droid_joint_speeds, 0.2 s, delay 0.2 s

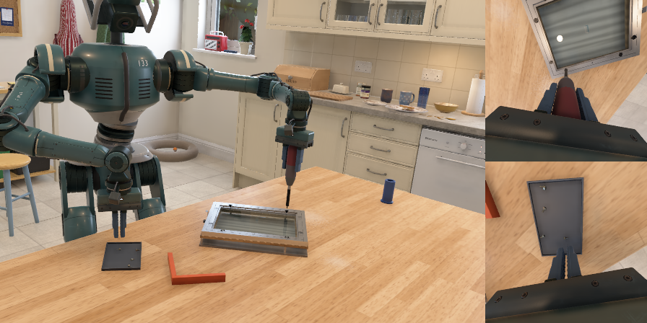R joints 66 29 -89 93 -112 81 74, 445 -96 49, 0 0 -100, -14 -99 0, 6. L joints 78 72 -78 90 86 -90 -45, 456 444 199, 0 0 -100, -89 -46 0, 35. Torso joints 413. Base. Camera 1623 -395 614, -84 47 -28, 47 88 7

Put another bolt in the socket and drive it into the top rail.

[0.06, 0.03, -0.05, 0.01, 0.05, -0.03, -0.63, 0.93, 0.00, 0.00, 0.00, 0.00, 0.00, 0.00, 0.00, 0.99, 0.000, 0.000, 0.000, 0.00]
